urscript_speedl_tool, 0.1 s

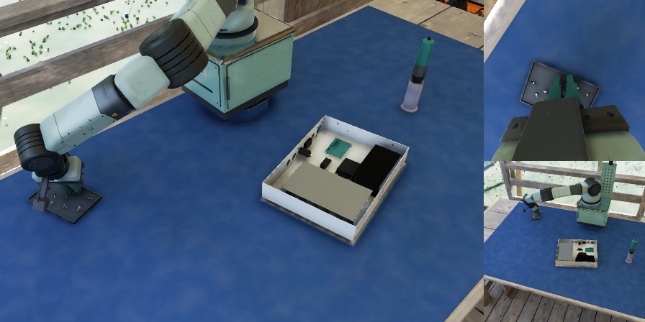R -405 806 793, -2 91 42, 100 0 5, 12. Camera 830, 0 68 74, 100 0 0

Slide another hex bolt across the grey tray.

speedl(in_tool([-0.009, -0.001, 0.009, 0.00, 0.00, 0.00]), a=5)
rq_move(223)
